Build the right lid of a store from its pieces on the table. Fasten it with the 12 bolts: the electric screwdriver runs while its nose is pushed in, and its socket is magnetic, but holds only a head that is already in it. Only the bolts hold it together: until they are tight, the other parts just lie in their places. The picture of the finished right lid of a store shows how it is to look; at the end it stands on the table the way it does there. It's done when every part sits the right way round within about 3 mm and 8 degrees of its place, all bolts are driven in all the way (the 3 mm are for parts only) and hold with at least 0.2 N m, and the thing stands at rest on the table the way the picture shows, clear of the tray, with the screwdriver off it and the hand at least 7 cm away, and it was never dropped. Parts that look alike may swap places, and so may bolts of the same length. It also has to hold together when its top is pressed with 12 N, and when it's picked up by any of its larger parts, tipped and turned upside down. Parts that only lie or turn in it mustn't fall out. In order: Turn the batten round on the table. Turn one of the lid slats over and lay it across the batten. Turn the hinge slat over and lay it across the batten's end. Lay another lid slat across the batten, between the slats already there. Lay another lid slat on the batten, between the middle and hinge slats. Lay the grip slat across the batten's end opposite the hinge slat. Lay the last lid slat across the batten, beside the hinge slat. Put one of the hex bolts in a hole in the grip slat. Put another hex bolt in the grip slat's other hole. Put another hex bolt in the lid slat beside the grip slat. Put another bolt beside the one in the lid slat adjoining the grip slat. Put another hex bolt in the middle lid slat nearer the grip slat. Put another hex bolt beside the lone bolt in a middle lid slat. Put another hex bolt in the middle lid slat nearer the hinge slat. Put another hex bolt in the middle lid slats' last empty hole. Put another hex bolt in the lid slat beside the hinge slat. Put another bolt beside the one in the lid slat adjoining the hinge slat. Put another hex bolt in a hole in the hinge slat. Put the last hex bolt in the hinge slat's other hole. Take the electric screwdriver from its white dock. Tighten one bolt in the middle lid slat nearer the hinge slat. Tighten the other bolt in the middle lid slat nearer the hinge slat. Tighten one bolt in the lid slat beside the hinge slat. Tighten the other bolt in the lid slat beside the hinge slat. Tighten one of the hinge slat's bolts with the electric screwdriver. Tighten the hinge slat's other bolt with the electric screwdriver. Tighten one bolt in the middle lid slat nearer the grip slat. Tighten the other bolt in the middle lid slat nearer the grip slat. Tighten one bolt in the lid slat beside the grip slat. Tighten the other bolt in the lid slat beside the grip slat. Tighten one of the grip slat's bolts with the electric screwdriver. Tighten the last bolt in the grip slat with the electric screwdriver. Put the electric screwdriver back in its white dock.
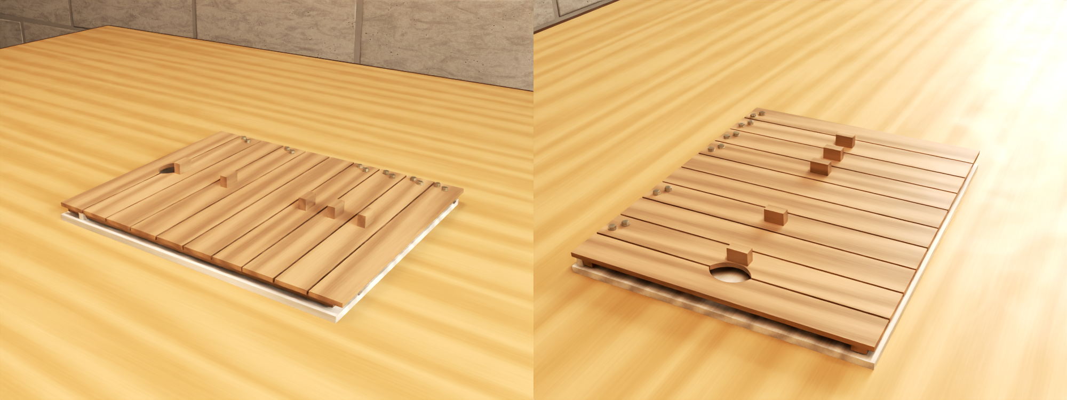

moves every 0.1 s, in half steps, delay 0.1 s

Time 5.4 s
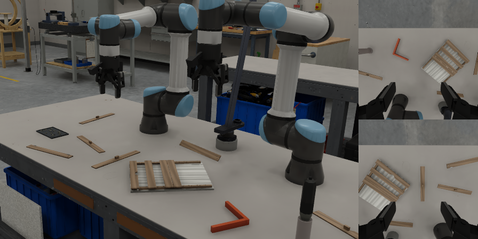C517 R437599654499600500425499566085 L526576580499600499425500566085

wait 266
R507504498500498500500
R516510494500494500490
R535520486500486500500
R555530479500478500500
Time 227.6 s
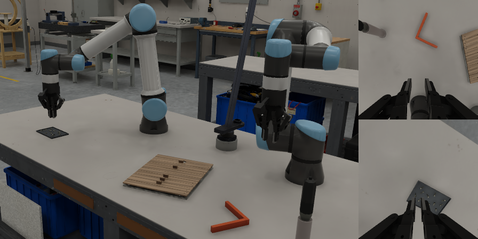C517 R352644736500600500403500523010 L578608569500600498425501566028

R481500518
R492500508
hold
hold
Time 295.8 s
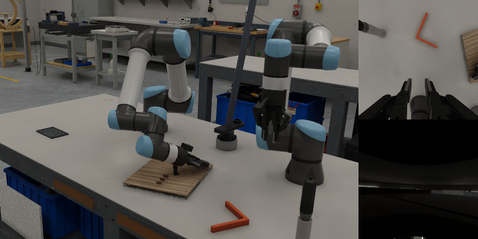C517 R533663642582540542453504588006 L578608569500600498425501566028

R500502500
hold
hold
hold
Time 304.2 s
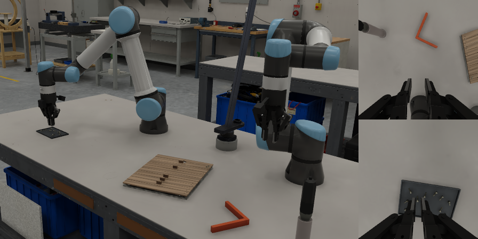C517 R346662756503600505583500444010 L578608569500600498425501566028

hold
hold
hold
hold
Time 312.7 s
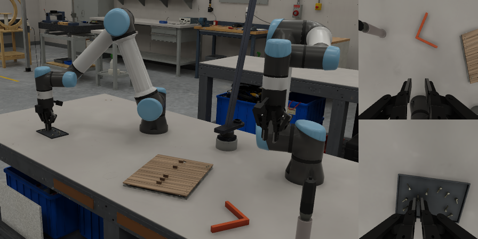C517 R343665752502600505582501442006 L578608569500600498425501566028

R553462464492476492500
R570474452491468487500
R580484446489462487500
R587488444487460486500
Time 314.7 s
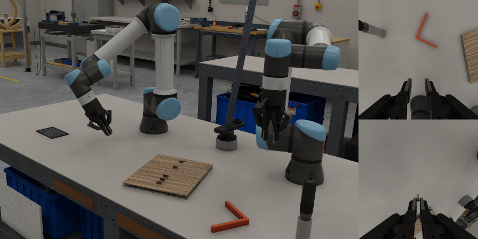C517 R430651695553585498564462567006 L578608569500600498425501566028

R589498443486468482500
R589498443486470482500
R588500440486472482500
R588500440487472480500
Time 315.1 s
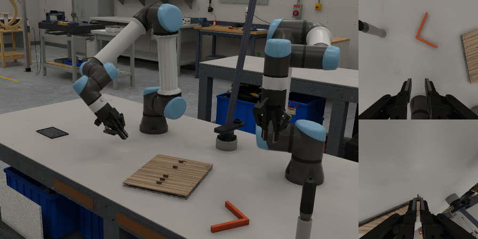C517 R452651681564577505538463585006 L578608569500600498425501566028

R588500440487472480500
R587500442489474481500
R587502444489474481500
R585504443489474481500
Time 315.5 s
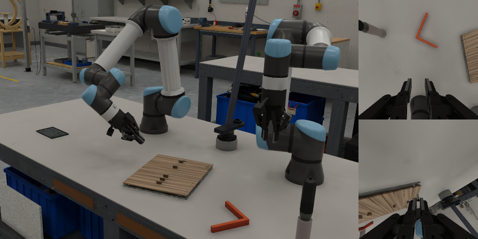C517 R471651668572568514514467593006 L578608569500600498425501566028

R587504442489476481500
R587502444489476481500
R589502443489476481500
R589504443491478479500
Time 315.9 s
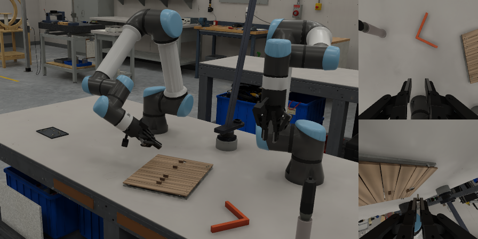C517 R487651658576561522494473596006 L578608569500600498425501566028

R589504444491478479500
R587504444491478479500
R587506442491480479500
R585510442493480480500
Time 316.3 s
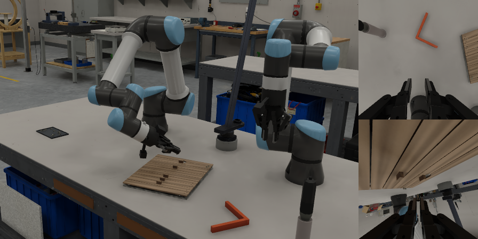C517 R506651645580551532473482595006 L578608569500600498425501566028

R580512444492482482500
R578516448494484482500
R560522460495488486500
R540530473497492489500
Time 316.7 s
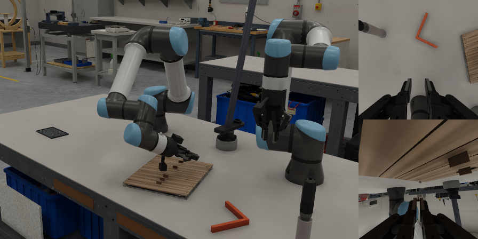C517 R524653634580543541458492590006 L578608569500600498425501566028

R521532485498496493500
R508532494
R501522498
R500510500
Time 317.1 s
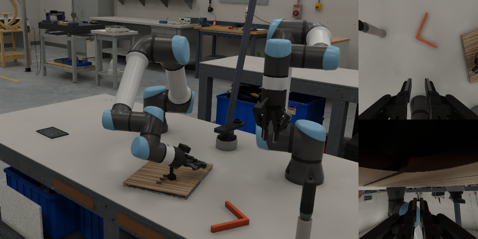C517 R530660630581539545453496588006 L578608569500600498425501566028

hold
R500502500
hold
hold
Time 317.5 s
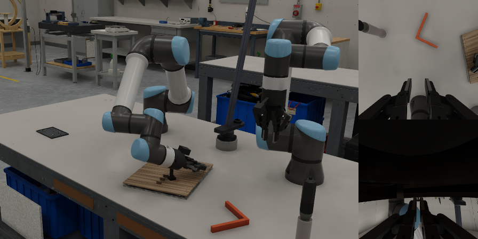C517 R530661630581539544454496588006 L578608569500600498425501566028

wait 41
R500502500
R498504499
hold
R498502499
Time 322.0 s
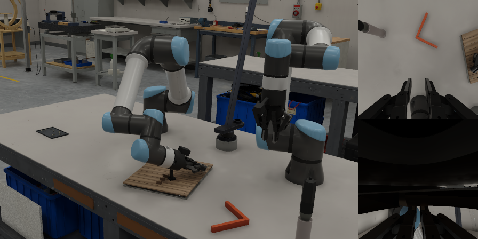C517 R530662630581539544454496588006 L578608569500600498425501566028

R500502500
R500502500
R500502500
hold
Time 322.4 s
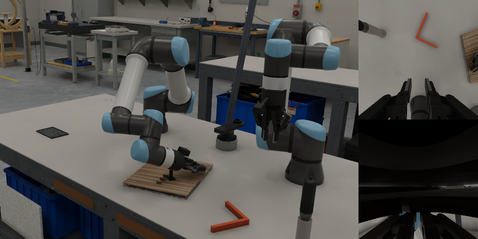C517 R529662630581539544454496588006 L578608569500600498425501566028

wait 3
R500502500
hold
R502500501
hold
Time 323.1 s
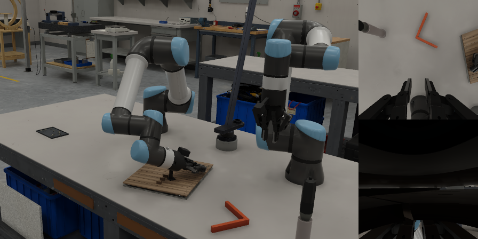C517 R529663630581539544454496588006 L578608569500600498425501566028

R500500500
R499502502
hold
hold
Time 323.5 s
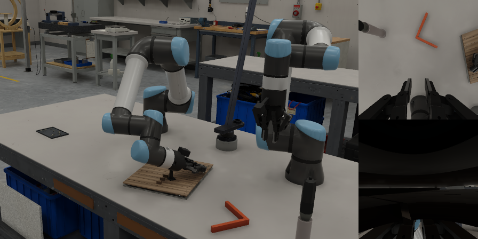C517 R530663630581539544454496588006 L578608569500600498425501566028

R501500498
hold
R499502498
hold
hold
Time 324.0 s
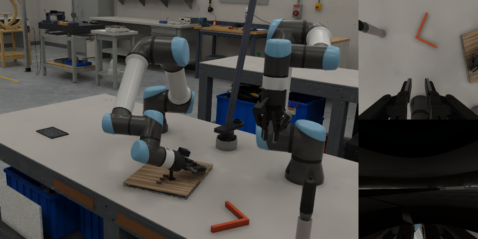C517 R530663630581539544454496588006 L578608569500600498425501566028

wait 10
R500502500
hold
R502500501
hold
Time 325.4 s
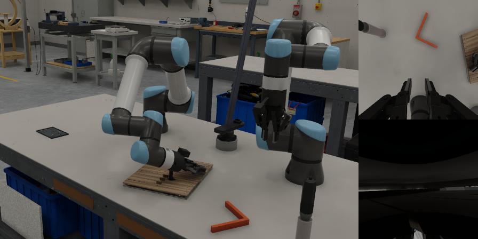C517 R529663629581539544454496588006 L578608569500600498425501566028

R500500500
R500502500
hold
R500502500
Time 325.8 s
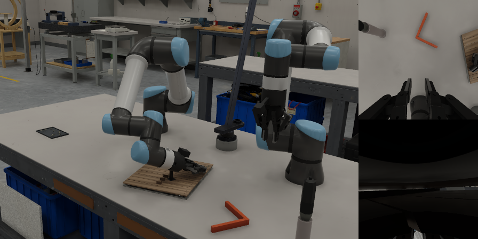C517 R530663629581539544454496588006 L578608569500600498425501566028

hold
hold
hold
hold
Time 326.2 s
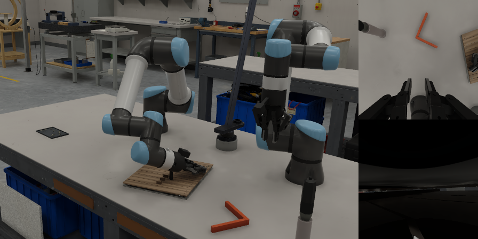C517 R530664629581539544454496588006 L578608569500600498425501566028

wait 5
R500500500500500500514
R500500500500500500508
hold
hold
hold
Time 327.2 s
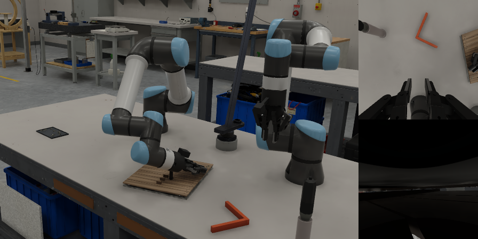C517 R530664629581539544454496588014 L578608569500600498425501566028

R500494500
R499484502
R498468501
R491458504501502502496
